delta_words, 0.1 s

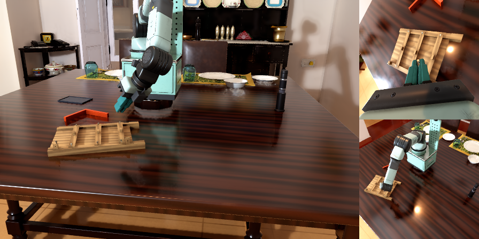R -199 298 978, -59 75 29, 70 30 65, 6. Camera 429, 0 33 94, 100 -1 0

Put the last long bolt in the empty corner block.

R right 34 down 17 near 34 tipaway 10 ccw 14 tipright 3 close 6
